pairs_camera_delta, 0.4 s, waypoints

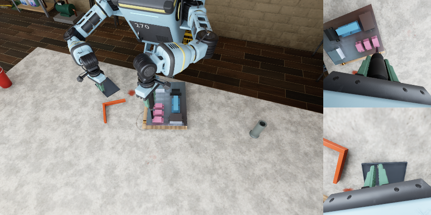R -363 -116 1110, 3 59 80, -80 -47 38, 10. L -52 -28 843, 4 59 80, -55 69 -48, 37. Base. Camera 857, -3 -59 -81

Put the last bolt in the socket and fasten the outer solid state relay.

R: position x=+0 y=-1 z=+0 rotation rx=+0.1 ry=+0.4 rz=-0.3 | L: position x=+4 y=+3 z=+5 rotation rx=-0.2 ry=-0.2 rz=+0.1 grip=-10 | base forward=+0 left=+0 turn_left=+0.0
